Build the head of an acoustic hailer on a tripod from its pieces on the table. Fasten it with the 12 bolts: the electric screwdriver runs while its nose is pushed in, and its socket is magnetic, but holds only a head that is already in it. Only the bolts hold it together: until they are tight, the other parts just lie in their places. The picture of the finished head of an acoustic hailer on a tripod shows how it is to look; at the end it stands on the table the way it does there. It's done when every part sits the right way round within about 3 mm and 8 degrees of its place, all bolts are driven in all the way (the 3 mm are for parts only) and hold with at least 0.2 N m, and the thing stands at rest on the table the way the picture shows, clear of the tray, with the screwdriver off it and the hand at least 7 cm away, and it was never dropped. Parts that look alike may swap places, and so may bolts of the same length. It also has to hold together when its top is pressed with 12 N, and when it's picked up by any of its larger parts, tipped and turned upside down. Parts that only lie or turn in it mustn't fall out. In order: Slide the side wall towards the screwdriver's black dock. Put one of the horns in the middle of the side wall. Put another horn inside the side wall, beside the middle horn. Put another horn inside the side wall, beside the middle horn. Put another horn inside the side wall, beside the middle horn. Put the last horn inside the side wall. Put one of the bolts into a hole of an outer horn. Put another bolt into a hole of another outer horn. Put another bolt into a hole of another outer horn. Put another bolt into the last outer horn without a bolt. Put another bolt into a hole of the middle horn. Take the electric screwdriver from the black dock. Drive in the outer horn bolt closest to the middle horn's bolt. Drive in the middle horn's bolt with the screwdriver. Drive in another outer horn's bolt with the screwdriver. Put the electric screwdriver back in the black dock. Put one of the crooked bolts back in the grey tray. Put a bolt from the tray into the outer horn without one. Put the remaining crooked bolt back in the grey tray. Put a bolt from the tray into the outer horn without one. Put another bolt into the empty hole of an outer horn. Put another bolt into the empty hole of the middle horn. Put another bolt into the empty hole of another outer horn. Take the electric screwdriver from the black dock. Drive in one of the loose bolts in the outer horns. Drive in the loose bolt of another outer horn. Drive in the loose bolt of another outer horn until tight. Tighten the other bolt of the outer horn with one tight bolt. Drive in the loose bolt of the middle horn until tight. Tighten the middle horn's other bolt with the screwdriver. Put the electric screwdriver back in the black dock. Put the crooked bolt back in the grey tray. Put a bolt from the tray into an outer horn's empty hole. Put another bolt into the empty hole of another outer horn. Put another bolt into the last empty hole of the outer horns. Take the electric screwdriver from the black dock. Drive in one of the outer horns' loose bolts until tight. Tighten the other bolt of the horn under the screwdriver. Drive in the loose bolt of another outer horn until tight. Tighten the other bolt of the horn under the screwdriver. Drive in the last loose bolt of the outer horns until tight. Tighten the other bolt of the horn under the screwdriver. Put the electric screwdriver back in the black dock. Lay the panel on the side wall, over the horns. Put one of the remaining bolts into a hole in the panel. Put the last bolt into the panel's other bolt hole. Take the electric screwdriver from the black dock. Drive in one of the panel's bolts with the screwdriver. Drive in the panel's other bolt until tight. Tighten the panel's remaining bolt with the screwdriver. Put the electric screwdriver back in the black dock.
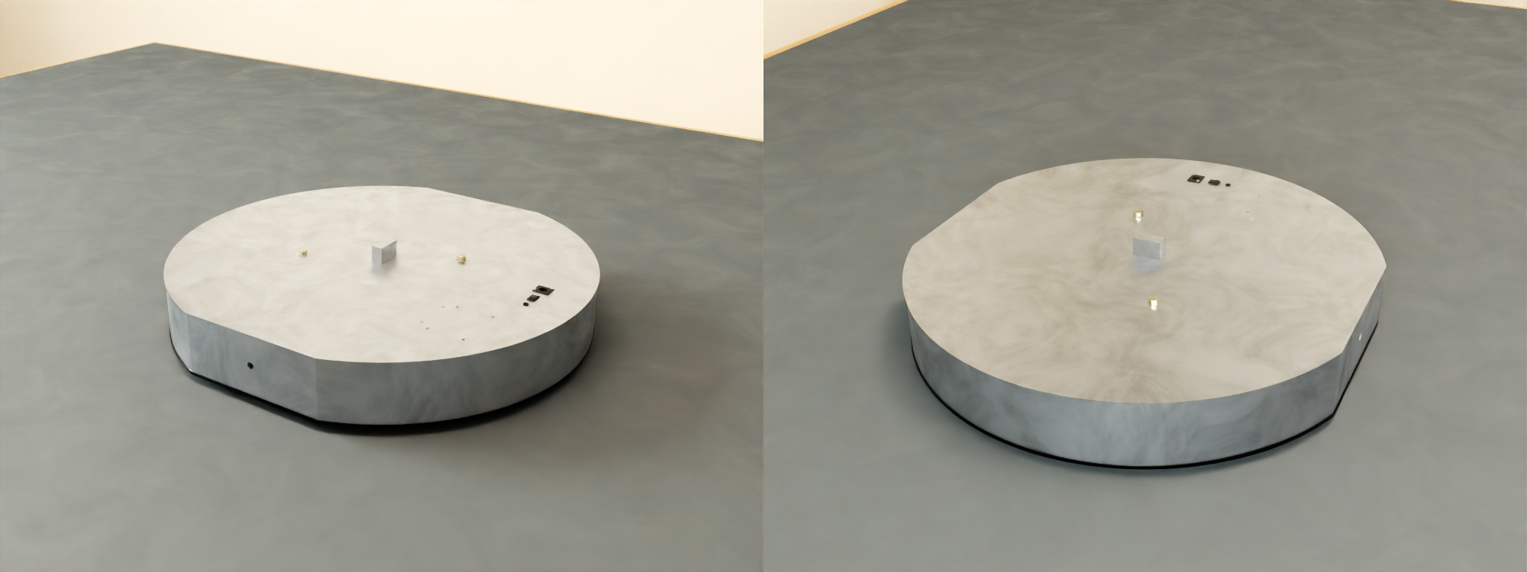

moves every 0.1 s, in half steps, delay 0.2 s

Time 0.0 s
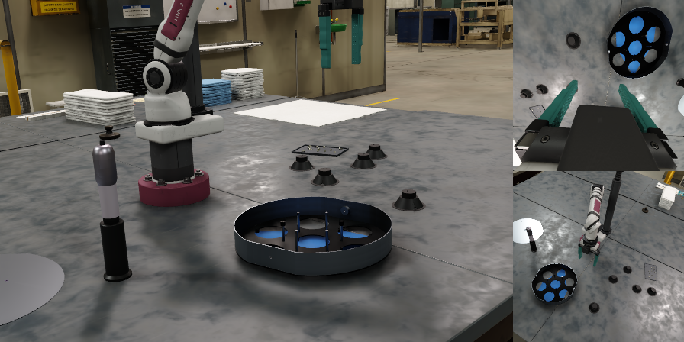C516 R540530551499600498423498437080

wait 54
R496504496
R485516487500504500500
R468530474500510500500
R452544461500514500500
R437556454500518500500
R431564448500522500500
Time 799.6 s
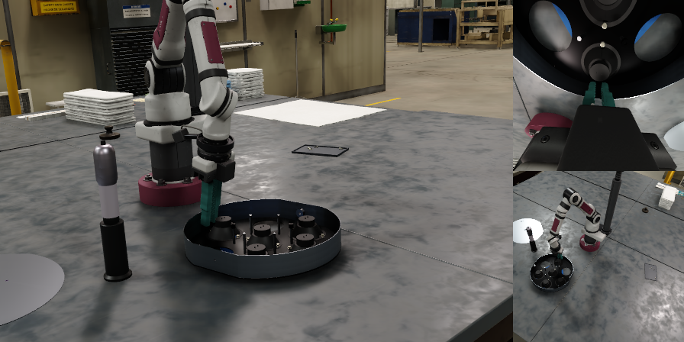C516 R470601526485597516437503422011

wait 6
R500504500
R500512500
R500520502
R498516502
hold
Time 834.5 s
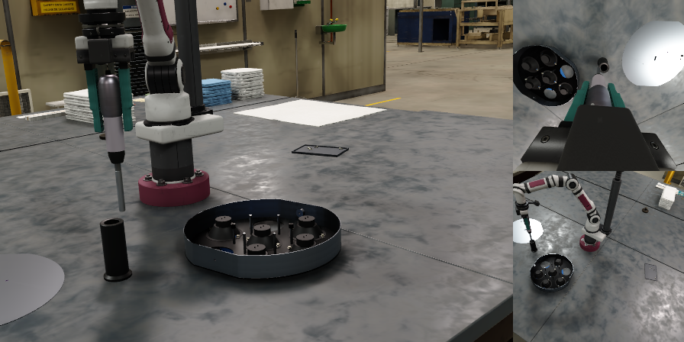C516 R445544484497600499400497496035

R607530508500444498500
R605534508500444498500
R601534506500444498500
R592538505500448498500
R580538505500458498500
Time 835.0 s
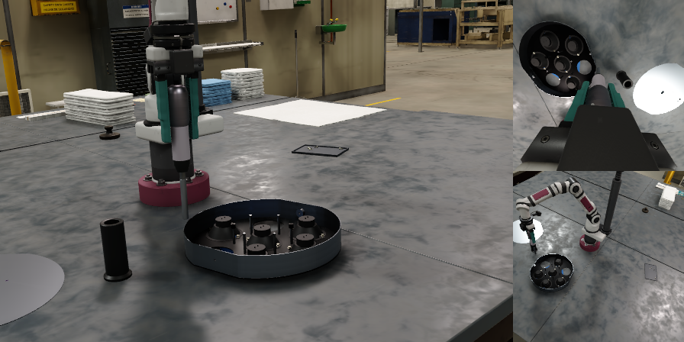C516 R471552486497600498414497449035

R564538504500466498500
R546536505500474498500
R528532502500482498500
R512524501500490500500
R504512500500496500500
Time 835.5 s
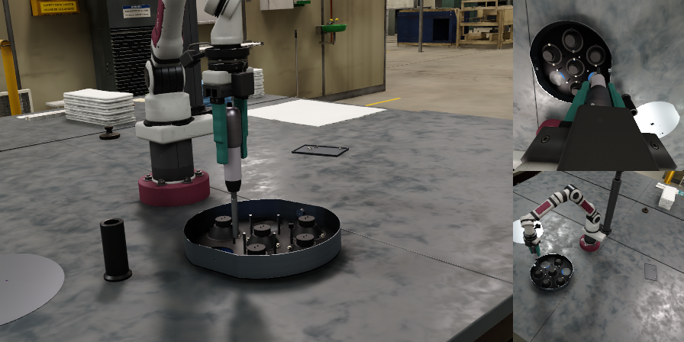C516 R487562488499600498435498424035

hold
hold
hold
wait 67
R498502502
R494518506
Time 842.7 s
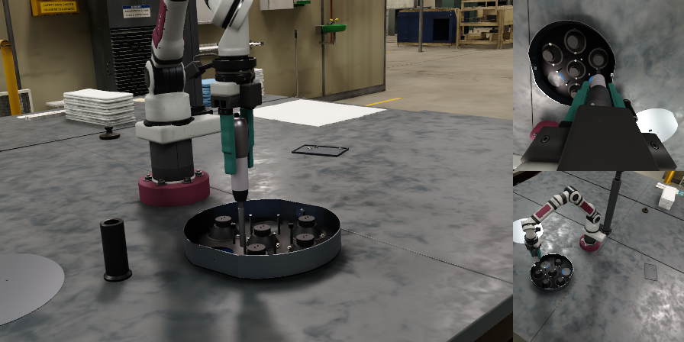C516 R488564488499600498437498422035

R493532510
R494528508
R496512504
hold
hold
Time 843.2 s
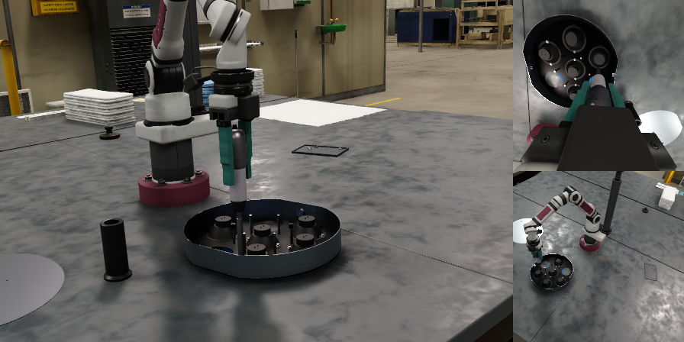C516 R487570489499600498437498422035

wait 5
R498498500500500498500
hold
hold
hold
hold
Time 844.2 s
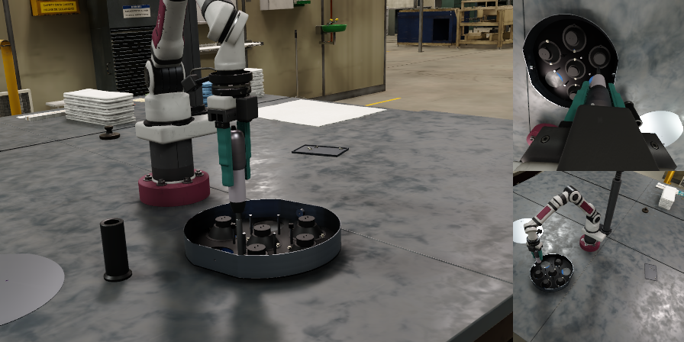C516 R486570489500600498437498422035

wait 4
R500500500
R500502500
R500502500
hold
hold
hold
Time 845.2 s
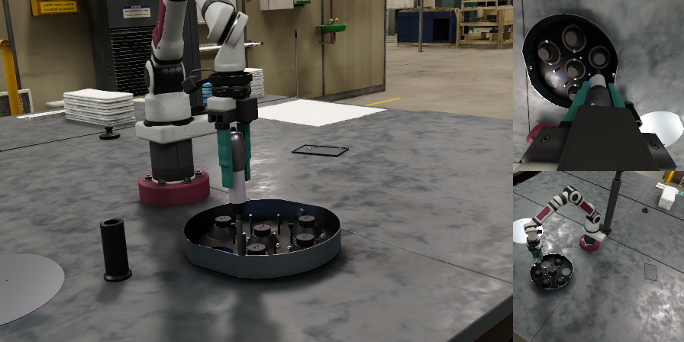C516 R486570489500600498437498422035

hold
hold
hold
R500500500
hold
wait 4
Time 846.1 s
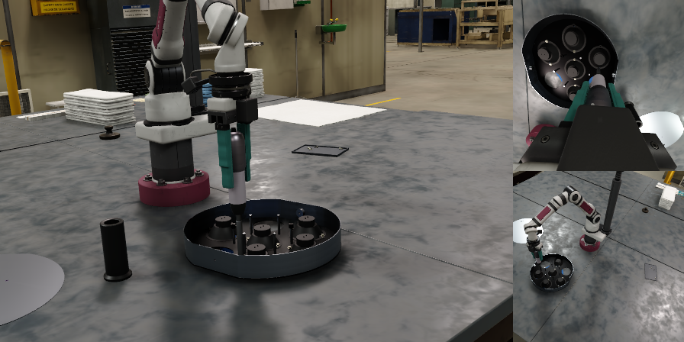C516 R486571489500600498437498422035

hold
R500500500
hold
hold
hold
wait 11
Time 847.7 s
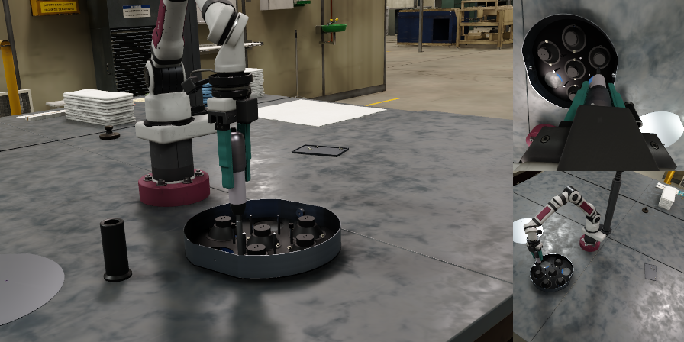C516 R486571489500600498437498422035

hold
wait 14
R500502500
R500506500
R500510500
hold
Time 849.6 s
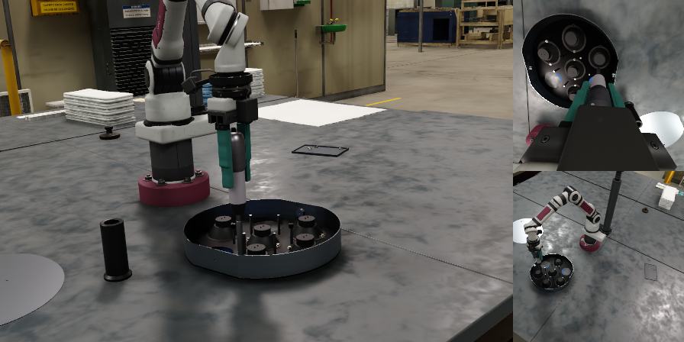C516 R486571489500600498437498422035

hold
hold
hold
hold
hold
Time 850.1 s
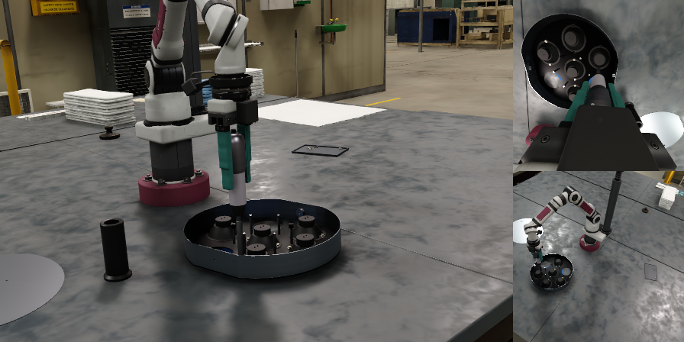C516 R486571489500600498437498422035

hold
hold
hold
hold
hold
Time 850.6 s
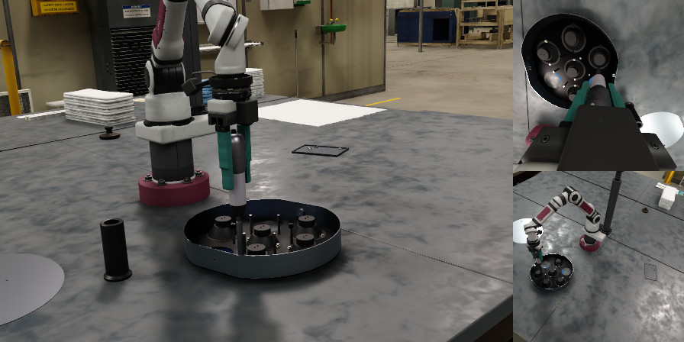C516 R487571489500600498437498422035

hold
hold
hold
hold
hold
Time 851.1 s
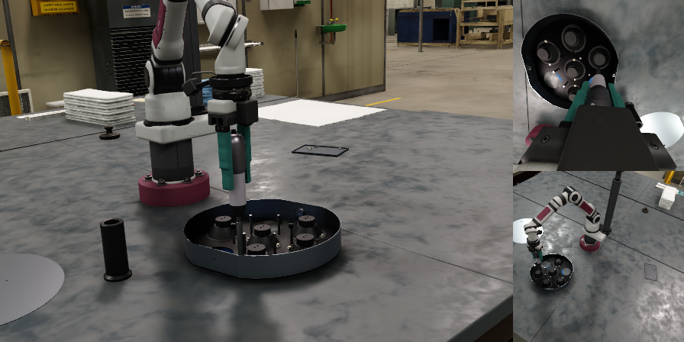C516 R486571489500600498437498422035

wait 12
R500502500
R500500500
R500498500
hold
hold
hold
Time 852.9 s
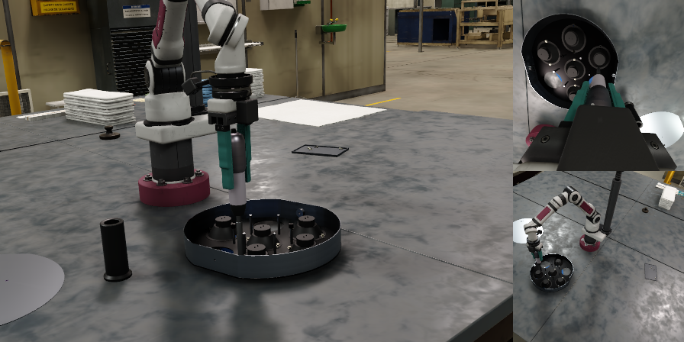C516 R487571489500600498437498422035

hold
hold
hold
hold
hold
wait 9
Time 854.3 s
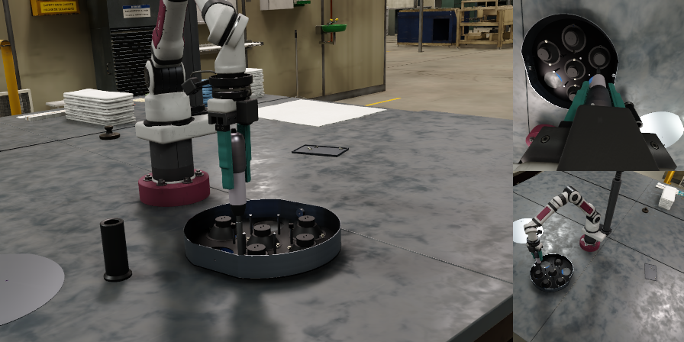C516 R487571489500600498437498422035

hold
hold
hold
hold
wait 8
R500486500
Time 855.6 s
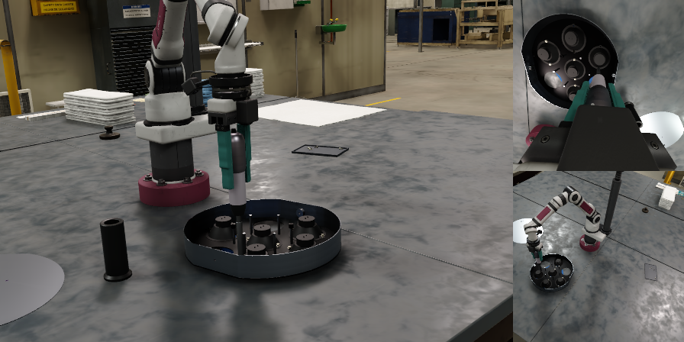C516 R487571489500600498437498422035

R500468502
R502446502
R508438506
R535446512
R565462520
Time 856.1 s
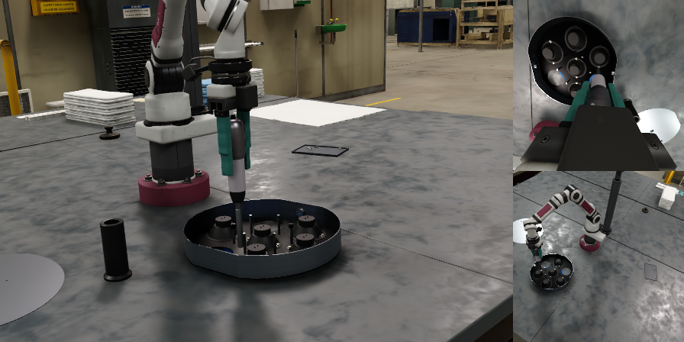C516 R487562490500600498437498422035

R584482527
R586498529500500500500
R572514524
R551526519
R531530510
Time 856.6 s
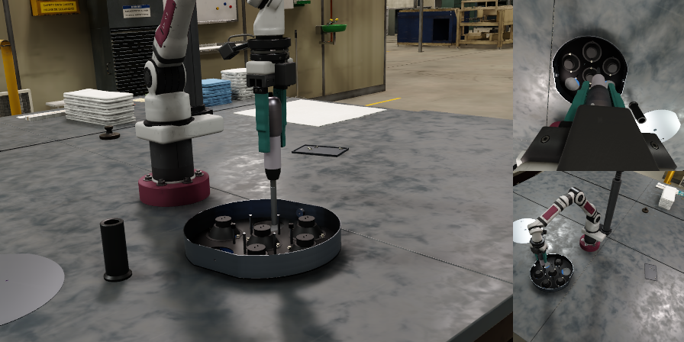C516 R506558496498600498437497422035

R514528505
R504518502
hold
hold
hold
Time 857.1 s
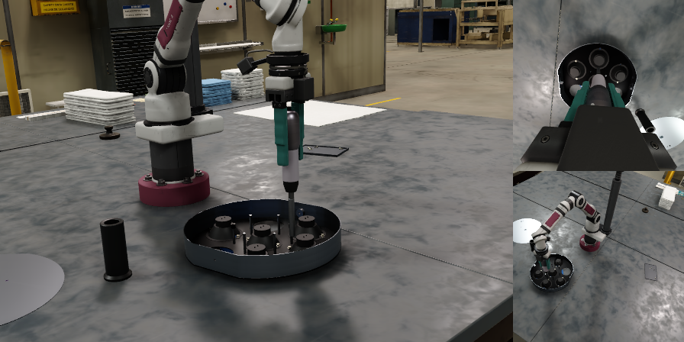C516 R510564497499600498437498422035

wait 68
R498502500
R494516504
R492530506
R492528506
hold
hold
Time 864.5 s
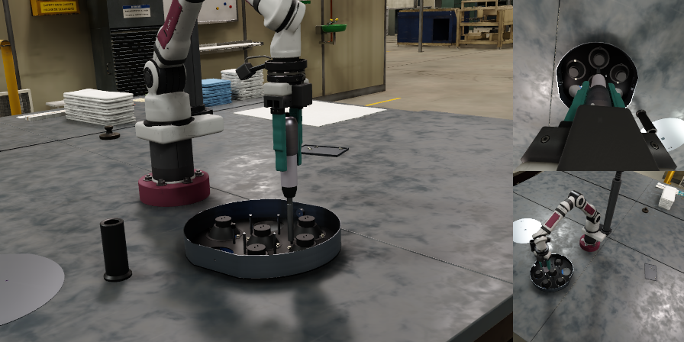C516 R509569498499600498437498422035

R500498502
hold
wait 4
R498498502498500498500
hold
hold
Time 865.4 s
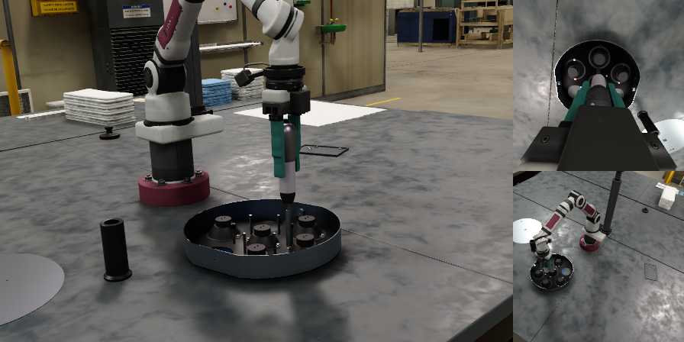C516 R508570498499600498437498422035

hold
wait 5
R500500500
R500502500
R500502500
hold
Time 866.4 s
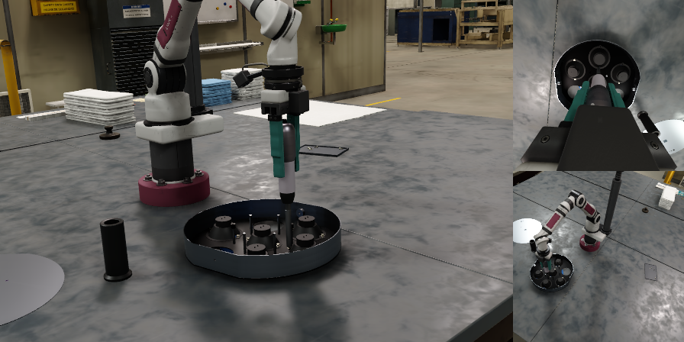C516 R508570499500600497437498422035

hold
hold
hold
hold
R500500500
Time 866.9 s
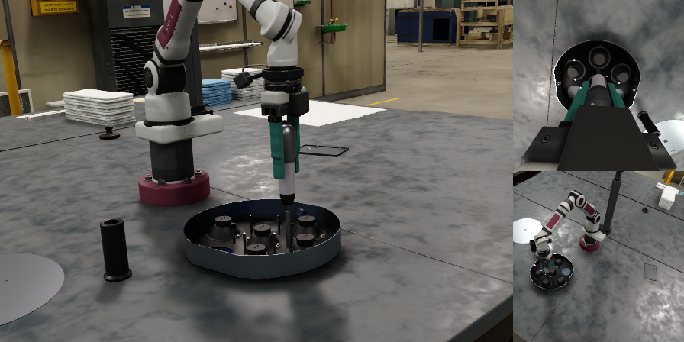C516 R508570499500600497437498422035

hold
hold
hold
hold
hold
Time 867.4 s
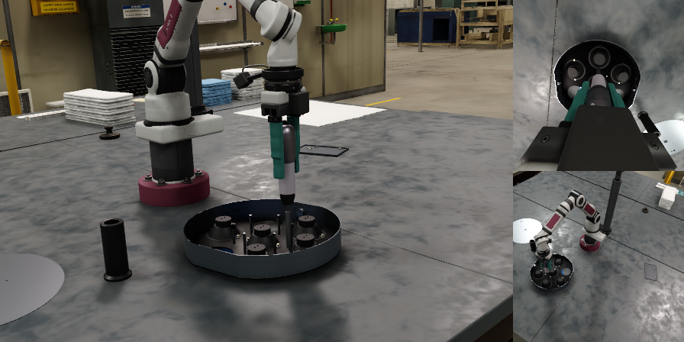C516 R508570499500600497437498422035

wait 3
R500502500
R500508500
hold
R500506500
hold
hold
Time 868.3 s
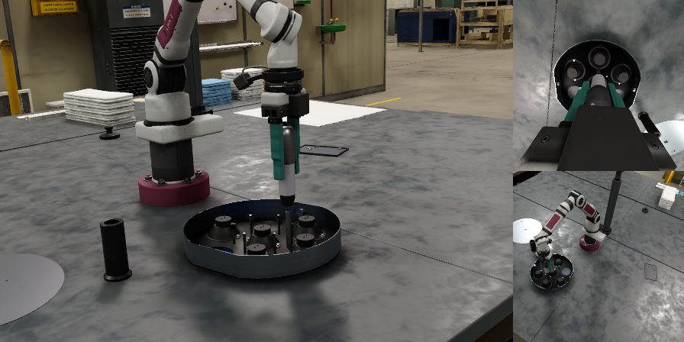C516 R508571499500600497437498422035

hold
hold
R500502500
R500500500
hold
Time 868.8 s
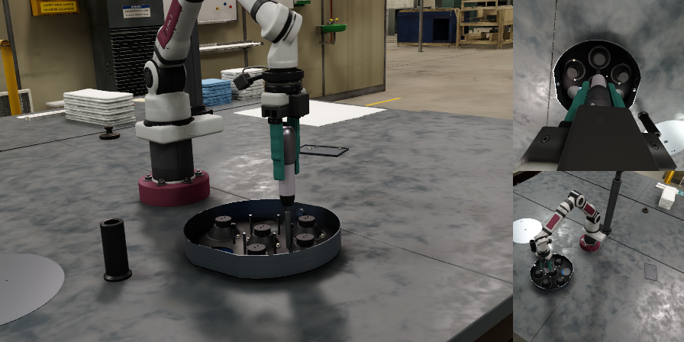C516 R508571499500600497437498422035

hold
hold
hold
hold
hold
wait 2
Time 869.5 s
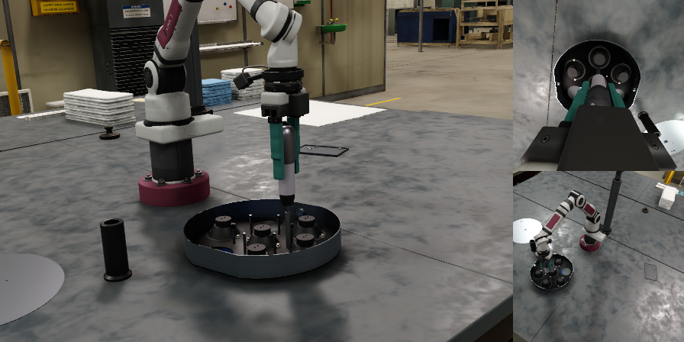C516 R508571499500600497437498422035

hold
hold
hold
hold
hold
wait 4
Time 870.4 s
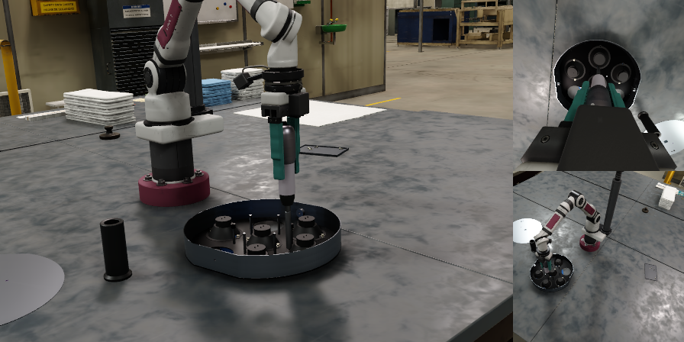C516 R508571499500600497437498422035

hold
hold
hold
hold
hold
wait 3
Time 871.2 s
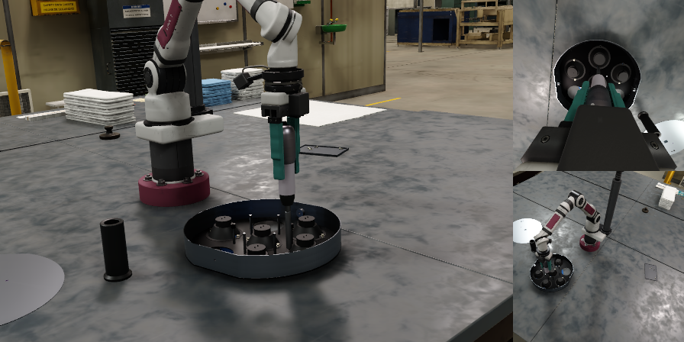C516 R508571499500600497437498422035

hold
hold
hold
hold
R500504500
R500508500
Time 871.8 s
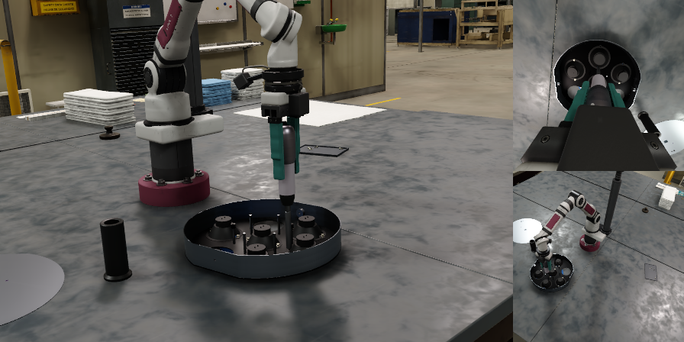C516 R508571499500600497437498422035

R500508500
hold
R500506500
hold
hold
hold
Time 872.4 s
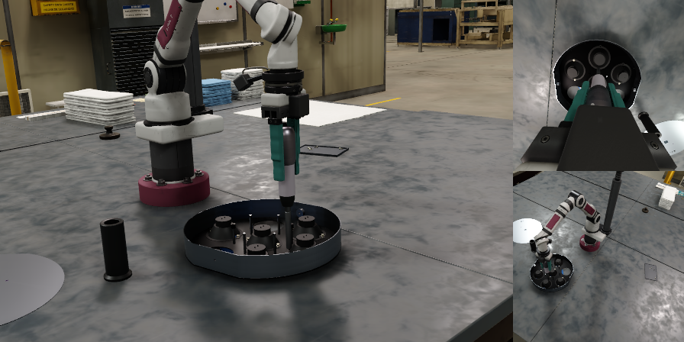C516 R508571499500600497437498422035

hold
hold
hold
hold
hold
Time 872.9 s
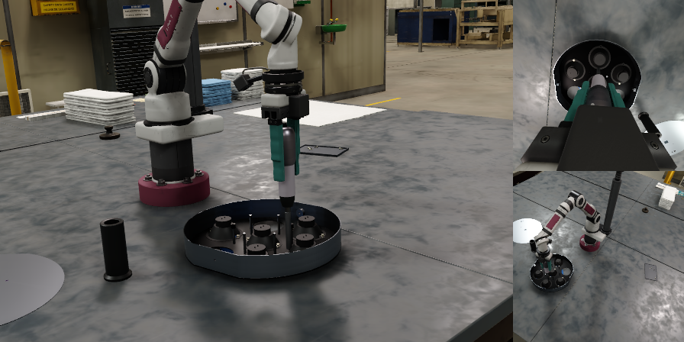C516 R508572499500600497437498422035

hold
hold
hold
hold
hold
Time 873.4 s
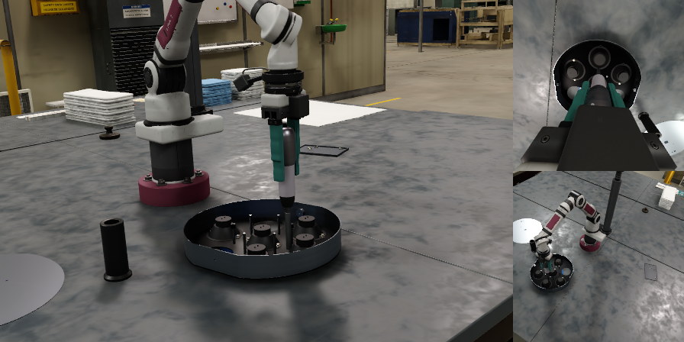C516 R508572499500600497437498422035

hold
hold
hold
hold
hold
hold
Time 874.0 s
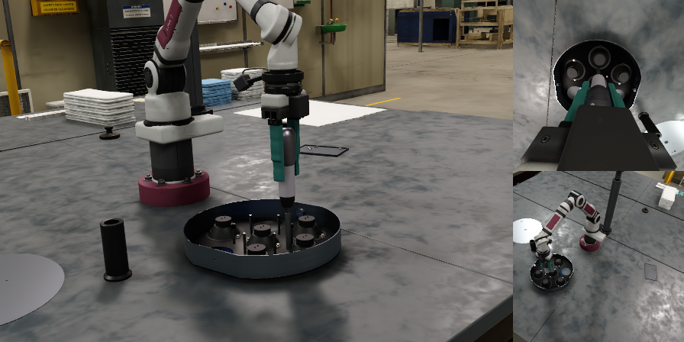C516 R508572499500600497437498422035

hold
hold
hold
hold
hold
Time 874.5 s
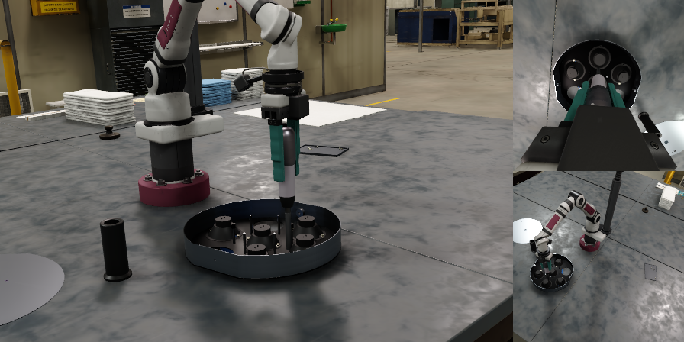C516 R508572499500600497437498422035

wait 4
R500500500
R500498500
R500498500
hold
hold
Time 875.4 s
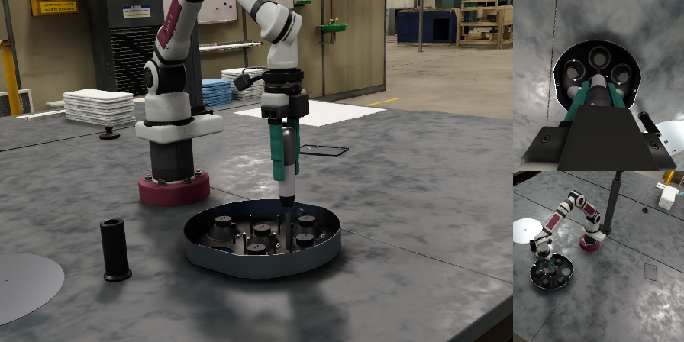C516 R508571499500600497437498422035

hold
hold
hold
hold
hold
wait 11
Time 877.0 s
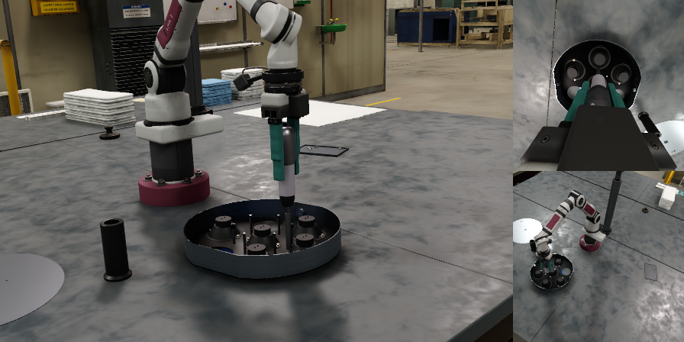C516 R508571499500600497437498422035

hold
hold
hold
hold
hold
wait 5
